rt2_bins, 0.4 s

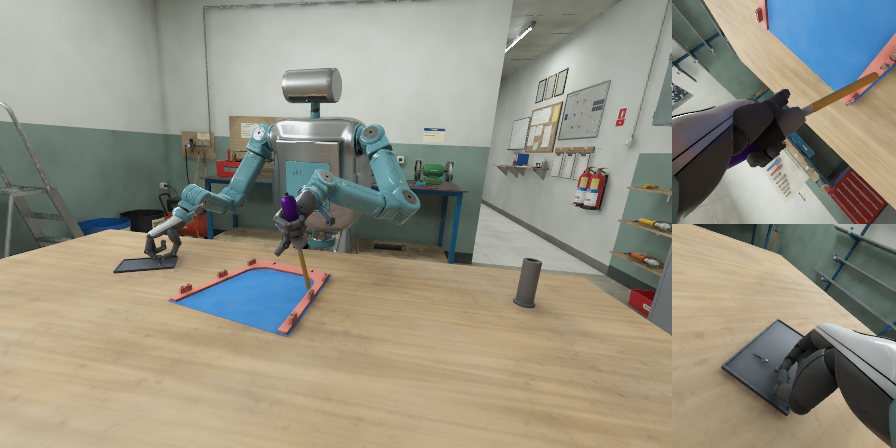R 610 -228 3, 20 22 -96, 78 -63 1, 0, tips 18 40 106, 19 53 108, 7 45 63. L 664 281 173, 70 67 -23, -63 74 23, 0, tips 65 -96 79, 21 -30 76, 5 -27 63. Base. Camera 1187 598 353, -89 -40 -24, -42 91 4

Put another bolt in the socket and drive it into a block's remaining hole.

0 128 128 127 127 128 127 255 128 128 128 128 128 128 128 128 128 128 128 128 128 128 128 254 128 128 128 128 128 128 128 128 128 128 128 128
